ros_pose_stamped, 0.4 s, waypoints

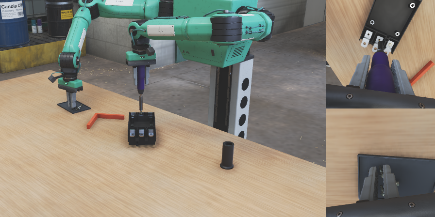R 566 -404 791, 0 0 -100, 16 -99 0, 10. L 493 -19 972, 0 0 -100, 87 -50 0, 35. Camera 1588 1117 1479, -68 -63 -37, -68 73 1
right_pose: {position: {x: 0.5660, y: -0.4037, z: 0.7909}, orientation: {x: -0.997, y: -0.078, z: -0.001, w: 0.002}}
right_gripper: {position: 0.0096}
left_pose: {position: {x: 0.4933, y: -0.0188, z: 0.9720}, orientation: {x: -0.866, y: -0.499, z: -0.001, w: 0.001}}
left_gripper: {position: 0.0345}

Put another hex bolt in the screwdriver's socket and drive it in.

right_pose: {position: {x: 0.5671, y: -0.4033, z: 0.7824}, orientation: {x: -0.997, y: -0.078, z: -0.001, w: 0.002}}
right_gripper: {position: 0.0098}
left_pose: {position: {x: 0.4917, y: -0.0176, z: 0.9659}, orientation: {x: -0.866, y: -0.499, z: -0.001, w: 0.001}}
left_gripper: {position: 0.0004}
